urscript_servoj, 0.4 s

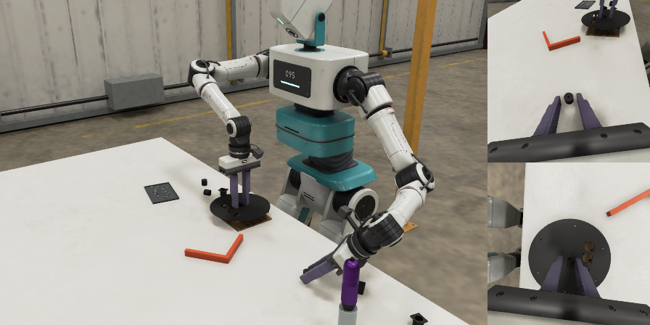R joints 92 1 -112 92 -89 68 -2, 378 50 50, 0 0 -100, 100 5 0, 30. L joints -2 45 22 76 -94 92 92, 405 444 18, 30 -63 -71, -90 -44 0, 38. Torso joints 353. Base. Camera 1081 1237 751, -48 -79 -38, -85 52 -2
servoj([1.6036, 0.0164, -1.9536, 1.6103, -1.5574, 1.1890, -0.0329]) # right
rq_move(196) # right
servoj([-0.0331, 0.7798, 0.3855, 1.3227, -1.6388, 1.6070, 1.6099]) # left
rq_move(179) # left
set_torso([0.353])
set_base([0.000, 0.000, 0.0000])

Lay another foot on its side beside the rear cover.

servoj([-0.0324, 0.7807, 0.3853, 1.3194, -1.6390, 1.6071, 1.6074]) # left
rq_move(255) # left
set_base([0.000, 0.000, 0.0004])
